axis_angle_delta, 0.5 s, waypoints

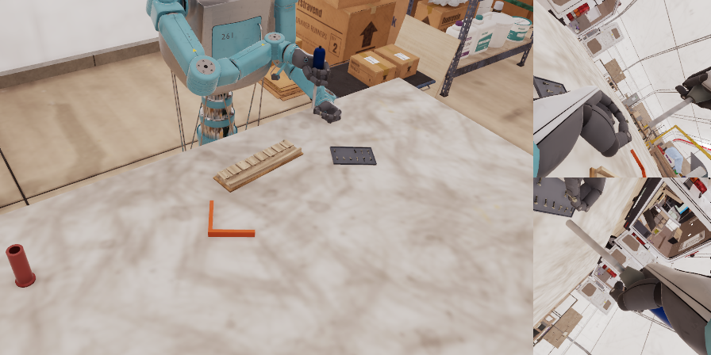R 537 55 300, 94 -35 -5, 35 94 -2, 0, tips 37 64 103, 19 34 73, 5 33 72. L 486 110 128, 23 -94 24, -97 -24 -2, 0, tips 18 -40 106, 19 -53 108, 6 -43 70. Base. Camera 1548 -922 1060, -61 47 -64, 57 82 6

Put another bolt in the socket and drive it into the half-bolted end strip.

right position: 0.1 -3.3 1.2; rotation: 0.41 0.79 -0.45 0.3; thumb: -0.2 0.2 -0.1; index: 0.2 1.3 -1.7; middle: 0.0 1.1 -1.5
left position: 0.0 0.0 0.0; thumb: 0.0 -0.1 -0.1; index: 0.0 0.2 -0.1; middle: 0.0 0.0 0.0
